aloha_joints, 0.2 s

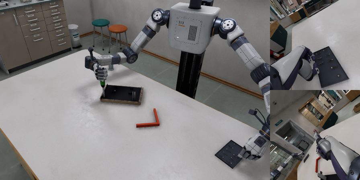R joints 28 25 13 67 107 -87 9, 581 -283 227, -22 97 1, 97 22 5, 0, tips 54 100 78, 23 34 62, 6 31 67, -11 34 72, -28 43 76. L joints 44 51 -34 48 92 -60 -37, 622 491 38, -6 -23 -97, -96 28 0, 1, tips 17 -35 107, 19 -59 107, 6 -43 74, -10 -40 66, -21 -39 59. Torso joints 681. Base. Camera 1403 373 856, -69 -41 -59, -51 86 0
[0.767, 0.881, -0.598, 0.831, 1.609, -1.040, -0.652, 0.01, 0.017, -0.035, 0.107, 0.019, -0.059, 0.107, 0.006, -0.043, 0.074, -0.010, -0.040, 0.066, -0.021, -0.039, 0.059, 0.489, 0.444, 0.234, 1.176, 1.864, -1.518, 0.163, 0.00, 0.054, 0.100, 0.078, 0.023, 0.034, 0.062, 0.006, 0.031, 0.067, -0.011, 0.034, 0.072, -0.028, 0.043, 0.076, 0.681, 0.000, 0.000, 0.000]

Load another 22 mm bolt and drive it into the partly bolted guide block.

[0.771, 0.878, -0.600, 0.827, 1.605, -1.041, -0.651, 0.01, 0.017, -0.035, 0.107, 0.019, -0.059, 0.108, 0.006, -0.043, 0.074, -0.010, -0.040, 0.066, -0.021, -0.039, 0.059, 0.488, 0.438, 0.235, 1.153, 1.868, -1.523, 0.159, 0.00, 0.054, 0.100, 0.078, 0.022, 0.035, 0.061, 0.005, 0.033, 0.062, -0.011, 0.035, 0.070, -0.029, 0.043, 0.075, 0.680, 0.000, 0.000, 0.000]
